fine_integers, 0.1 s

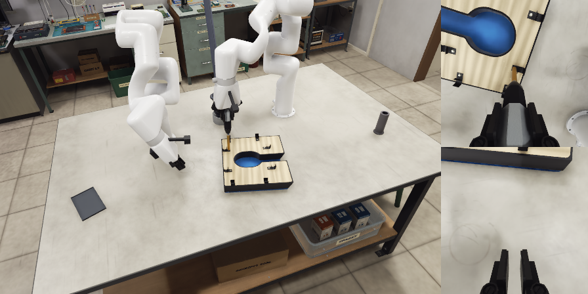R 365 -303 106, 8 42 -90, 98 -19 0, 14. L 290 -65 231, 1 -1 -100, 0 -100 1, 29. Camera 1276 -384 923, -74 21 -64, 32 95 -6
36469,-30298,10584,-21680,-17927,-4889,1354,28991,-6452,23051,31282,-39,107,2863

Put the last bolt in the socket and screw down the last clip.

36624,-33346,12127,-22377,-18503,-3736,5048,29014,-6352,22651,31282,-40,54,92
